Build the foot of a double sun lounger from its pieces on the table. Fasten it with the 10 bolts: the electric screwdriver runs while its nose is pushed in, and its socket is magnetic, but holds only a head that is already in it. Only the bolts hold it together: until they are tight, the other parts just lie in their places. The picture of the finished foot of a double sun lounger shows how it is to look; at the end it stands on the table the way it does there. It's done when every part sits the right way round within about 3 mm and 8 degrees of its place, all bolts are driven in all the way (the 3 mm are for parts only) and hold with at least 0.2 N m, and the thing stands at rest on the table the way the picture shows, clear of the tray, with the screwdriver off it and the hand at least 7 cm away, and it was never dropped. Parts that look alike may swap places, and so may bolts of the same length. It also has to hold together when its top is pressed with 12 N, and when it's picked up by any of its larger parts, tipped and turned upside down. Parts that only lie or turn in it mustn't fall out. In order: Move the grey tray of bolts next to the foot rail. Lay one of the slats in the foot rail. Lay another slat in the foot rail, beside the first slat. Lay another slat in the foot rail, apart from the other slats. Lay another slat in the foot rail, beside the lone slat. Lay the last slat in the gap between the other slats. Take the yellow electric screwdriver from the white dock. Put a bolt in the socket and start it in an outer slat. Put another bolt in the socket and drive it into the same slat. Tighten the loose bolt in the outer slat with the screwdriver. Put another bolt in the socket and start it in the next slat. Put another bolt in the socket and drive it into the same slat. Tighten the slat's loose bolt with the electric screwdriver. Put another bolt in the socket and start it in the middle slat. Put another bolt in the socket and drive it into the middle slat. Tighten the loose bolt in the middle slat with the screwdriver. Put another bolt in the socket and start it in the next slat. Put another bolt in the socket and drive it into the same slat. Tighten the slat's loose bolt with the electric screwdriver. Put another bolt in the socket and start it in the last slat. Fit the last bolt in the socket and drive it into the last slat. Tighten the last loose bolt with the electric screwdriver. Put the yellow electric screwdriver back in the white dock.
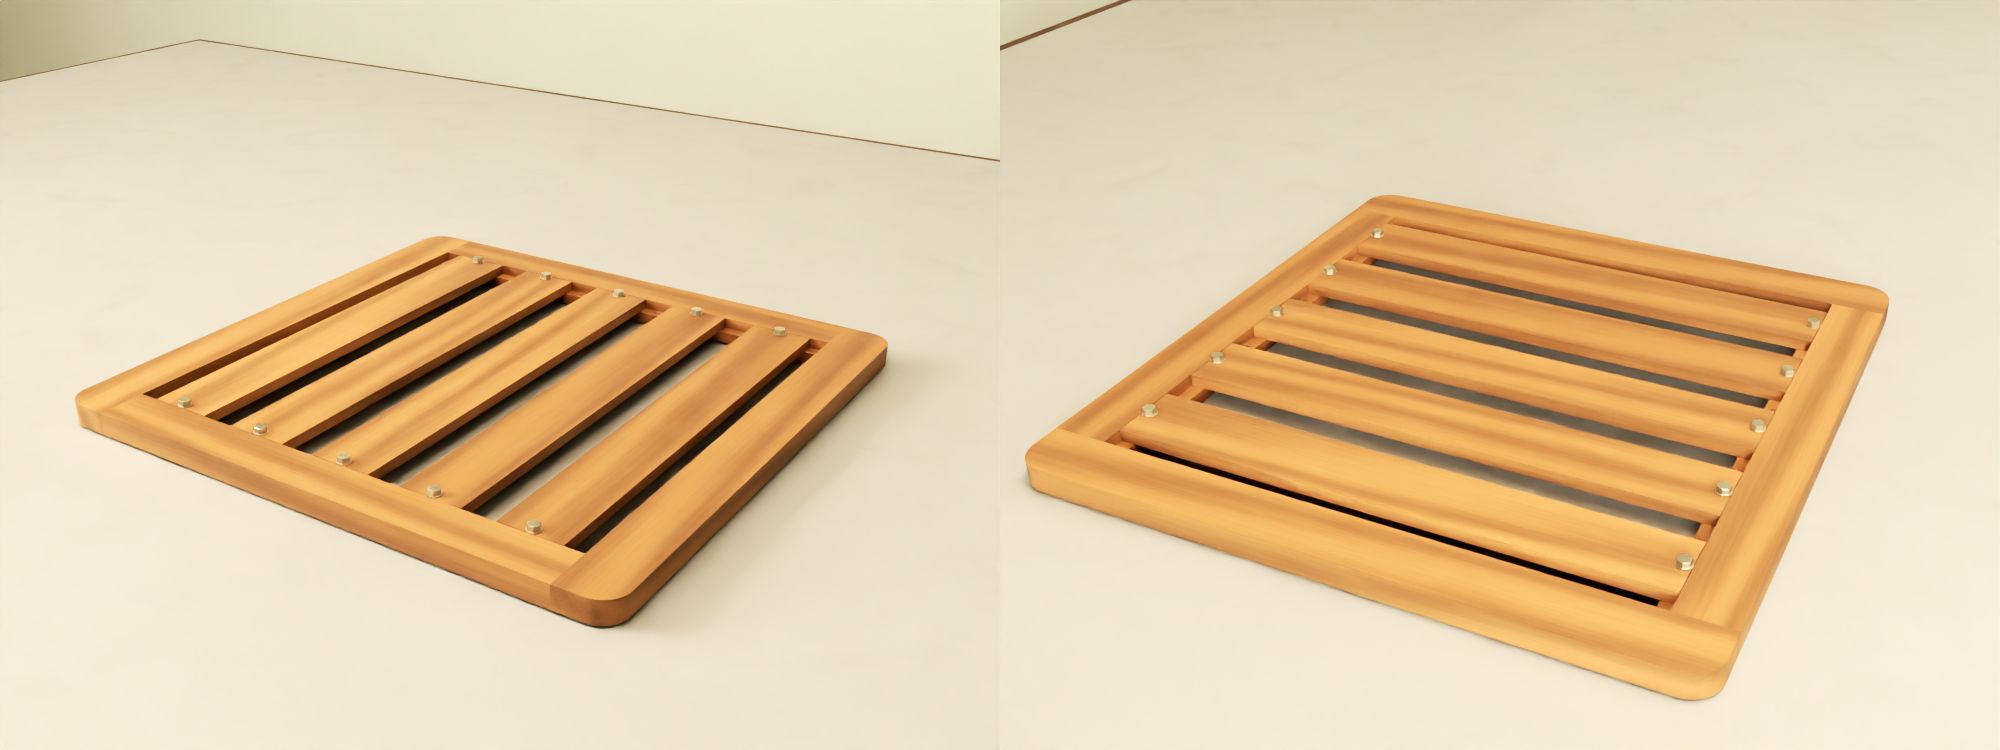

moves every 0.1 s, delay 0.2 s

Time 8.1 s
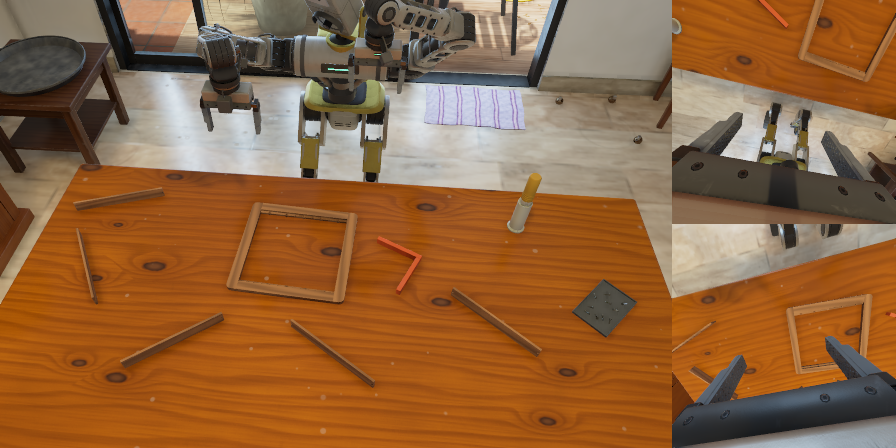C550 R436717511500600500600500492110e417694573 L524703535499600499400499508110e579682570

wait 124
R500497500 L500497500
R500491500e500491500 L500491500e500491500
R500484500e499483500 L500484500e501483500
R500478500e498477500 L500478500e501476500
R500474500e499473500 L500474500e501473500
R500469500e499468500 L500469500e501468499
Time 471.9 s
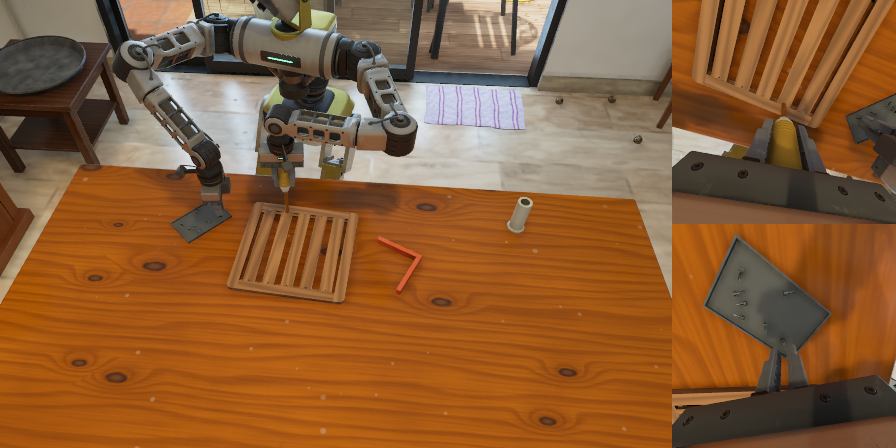C550 R416784503500600500496500600010e372689543 L464758505499600499400499497031e537706496

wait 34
R500500500500500500503
R500501500500497500500 L501501500
R500502501500492500495 L501502500
R500504501500487500500 L501503500
R500505502500483500500 L501504499e500498500
R500505501500482500500
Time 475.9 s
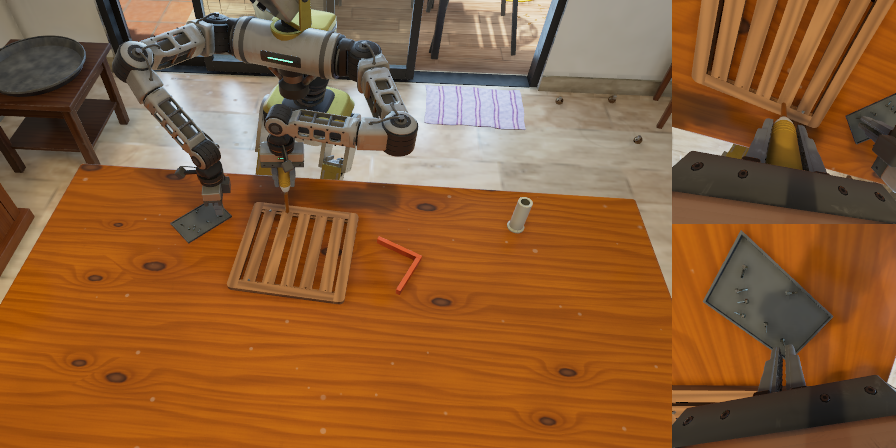C550 R416785503500600500489500599007e372689543 L464758505499600499400499497031e537706496

R500504501500482500500 L501503500
R501504502500482500500
R501505503500481500500
R501505502500484500500
R500505501500489500500 L501504499
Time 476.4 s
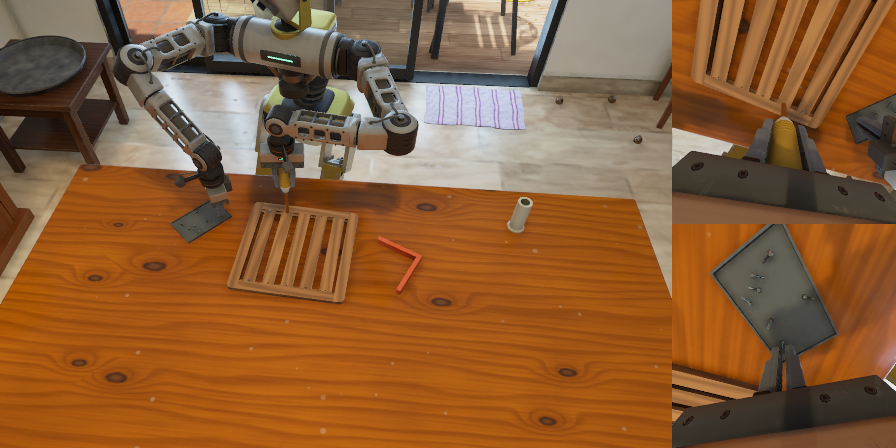C550 R416788504500600500453500589007e371692543 L464759505499600499400499497031e537705496

R500505500500494500500
R500506500e498508500
R500505500
R499505501e496510502
hold
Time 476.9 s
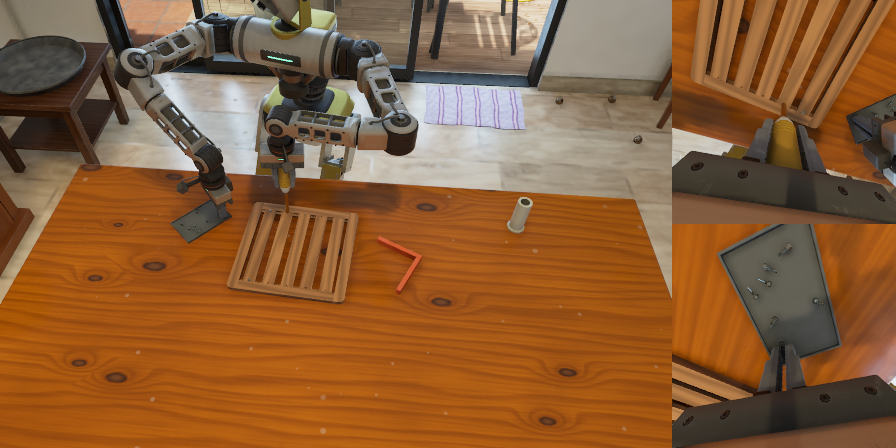C550 R417790504500600500444501583007e371694542 L464759505499600499400499497031e537705496

R499505501501500500493
L500501500
L500499500
hold
hold
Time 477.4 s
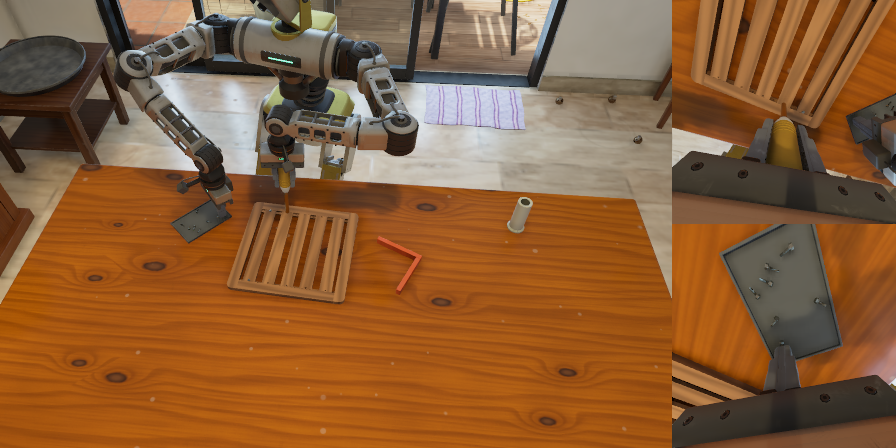C550 R417790504500600499444501583000e370696543 L464759505499600499400499497031e537706496

hold
hold
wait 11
R499505502501501500514 L502500498501500501500
R499505502501501500509 L505500497503500504500
L509501494506500508500
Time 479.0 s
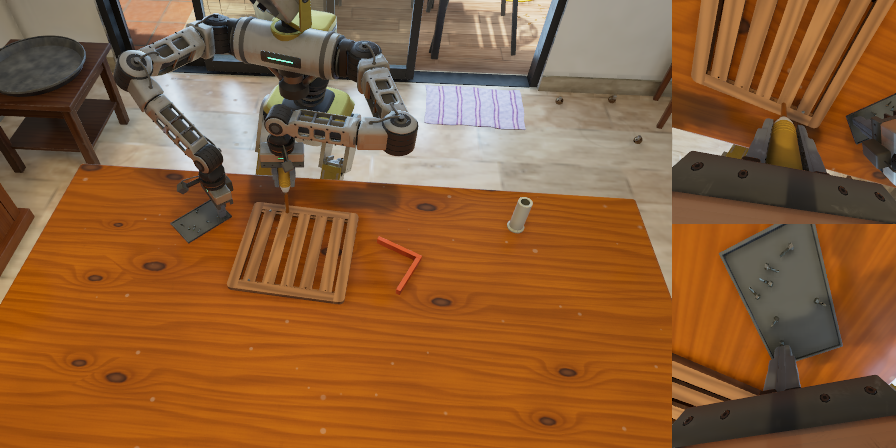C550 R417790504500600499444501583000e370696543 L465759505499600499400499497031e537706496

L512502492508500512500
R500500500 L515502490510500514500
R500497500 L516503490510500515500
R500492500 L515504490510500514500
R500487500 L514505490509500513500
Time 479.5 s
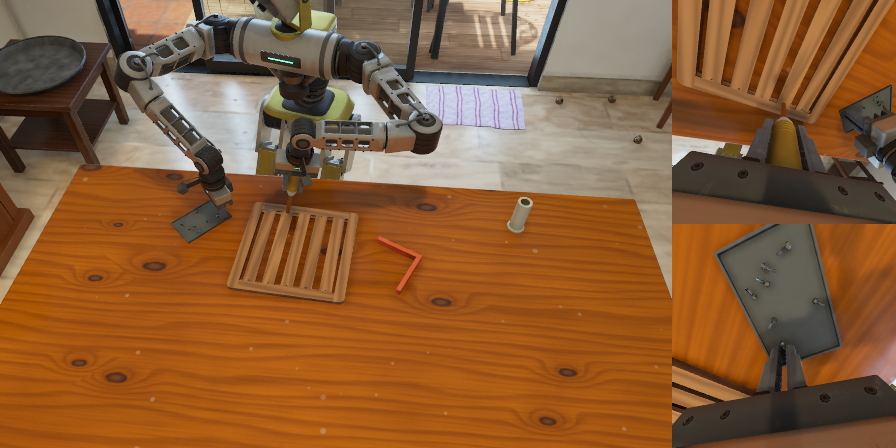C550 R416790505500600500444500583008e370696543 L470759501478597513402479496031e552710502

R500486500 L510502492506500509500
R501487500 L505497496502500504500
R501492500 L500489499498499501500
L498480499496499502500e504490502
R500501500 L497472496493498505500
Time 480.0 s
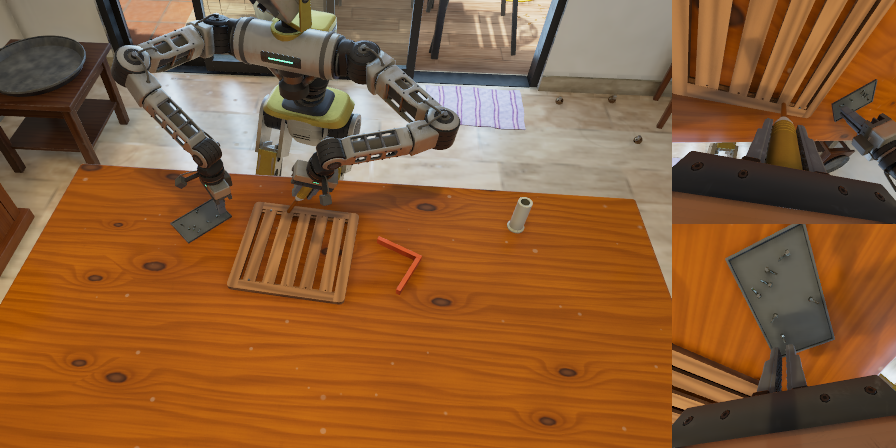C550 R417784505500600500444500583008e369693544 L476760498462590523407463492031e564713510

L495467493489497507500
R500501500 L495469493488496508500
L496475494489497507500
L498485496493498504500
L499493499497499502500
